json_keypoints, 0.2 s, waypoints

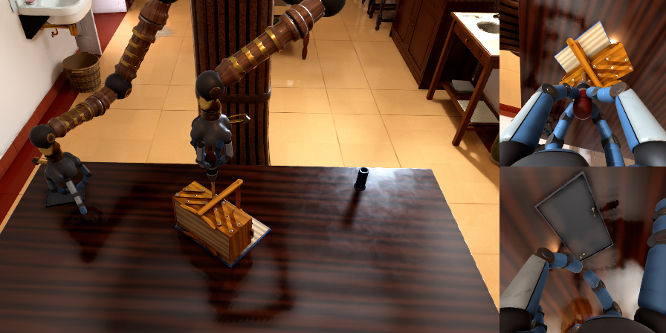R 541 -602 814, -8 14 -99, -49 86 16, 10, tips 0 -14 162, 146 0 157, 0 15 163, -146 0 158. L 686 -52 1097, -4 -3 -100, 49 87 -5, 28, tips 0 23 177, 22 0 177, 0 -24 178, -24 0 178. Base. Camera 1720 48 1982, -75 2 -66, 1 100 2
{"right": {"points": [550.9, -618.7, 932.2, 548.1, -615.1, 811.3, 533.6, -589.5, 816.1], "thumb": [0.0, -14.4, 162.3], "index": [146.0, 0.1, 157.5], "middle": [0.3, 15.0, 163.1], "ring": [-145.8, -0.1, 157.8]}, "left": {"points": [690.9, -48.4, 1216.7, 697.2, -31.3, 1095.8, 674.1, -72.9, 1098.1], "thumb": [0.0, 23.0, 177.4], "index": [22.0, -0.4, 177.2], "middle": [0.4, -24.2, 178.0], "ring": [-23.9, -0.2, 177.8]}, "base": [0.0, 0.0, 0.000]}

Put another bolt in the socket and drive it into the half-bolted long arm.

{"right": {"points": [550.6, -618.7, 932.2, 547.7, -615.0, 811.4, 533.4, -589.7, 816.1], "thumb": [0.0, -13.8, 162.3], "index": [146.9, 0.0, 157.3], "middle": [-0.7, 14.3, 162.3], "ring": [-145.4, -0.1, 157.9]}, "left": {"points": [690.5, -46.5, 1215.2, 693.9, -37.0, 1094.4, 677.8, -66.2, 1096.3], "thumb": [1.0, -4.8, 159.5], "index": [-13.9, -0.1, 152.3], "middle": [0.3, 17.9, 148.0], "ring": [15.2, -0.1, 150.8]}}
